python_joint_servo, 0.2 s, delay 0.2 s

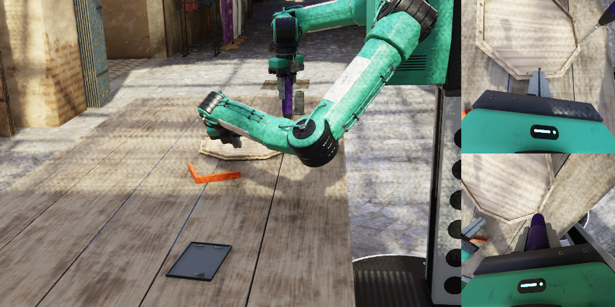R joints 78 31 -87 128 -100 94 -39, 399 -68 183, -1 0 -100, -71 -71 1, 33. L joints 40 33 -51 92 89 -76 127, 546 74 62, -18 -67 -72, -98 11 15, 2. Torso joints 644. Base. Camera 268 1773 589, 17 -94 -31, -99 -16 -5
right.servo_j([1.365, 0.538, -1.519, 2.227, -1.740, 1.637, -0.677])
right.gripper.move(0.033)
left.servo_j([0.695, 0.570, -0.891, 1.614, 1.550, -1.325, 2.216])
left.gripper.move(0.002)
torso.move(0.644)
base.move(0.000, 0.000, 0.000)

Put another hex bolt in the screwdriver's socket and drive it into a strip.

right.servo_j([1.359, 0.539, -1.525, 2.229, -1.753, 1.631, -0.675])
right.gripper.move(0.023)
left.servo_j([0.689, 0.425, -0.933, 1.535, 1.531, -1.242, 2.051])
left.gripper.move(0.000)
